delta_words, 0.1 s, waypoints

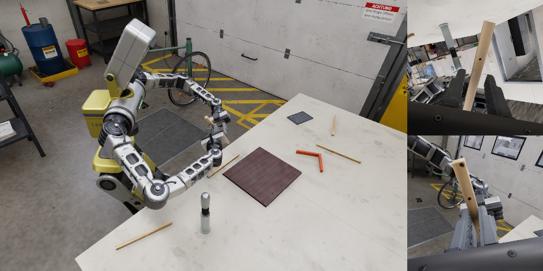R 48 741 970, 1 0 100, 86 -50 -1, 11. L 93 815 1008, 10 21 -97, 86 -50 -2, 30. Base. Camera 1011, 0 63 77, 100 0 0

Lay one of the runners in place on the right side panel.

R left 1 up 1 close 11 L right 0 tipaway 0 close 30 B500500500
